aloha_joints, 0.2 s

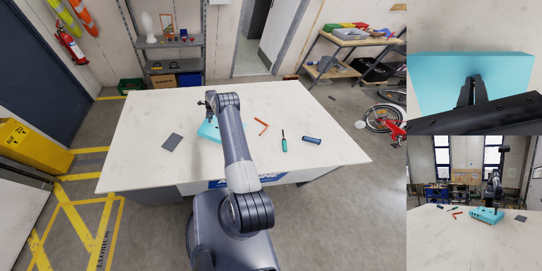R joints -2 79 37 0 64 107, 700 25 80, -1 0 -100, 97 -26 -1, 6. Torso joints 586. Base. Head -6 54. Camera 15 146 843, 58 -6 -81, -10 -99 0
[-0.040, 1.384, 0.642, -0.003, 1.119, 1.869, 0.05, 0.586, 0.000, 0.000, 0.000, -0.103, 0.941]

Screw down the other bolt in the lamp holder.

[-0.040, 1.381, 0.648, -0.001, 1.109, 2.258, 0.19, 0.586, 0.000, 0.000, 0.000, -0.104, 0.941]
